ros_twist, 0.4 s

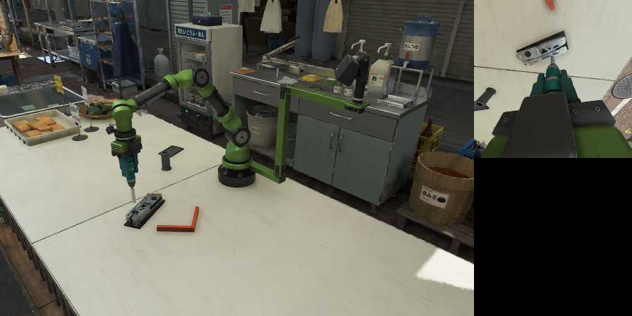R 476 -46 194, 1 -1 -100, 95 31 1, 31. Camera 954 982 785, -62 -64 -45, -72 69 1

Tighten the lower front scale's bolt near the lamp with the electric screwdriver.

twist: {linear: {x: -0.141, y: -0.062, z: 0.001}, angular: {x: 0.00, y: 0.00, z: 0.00}}
gripper: {position: 0.000}
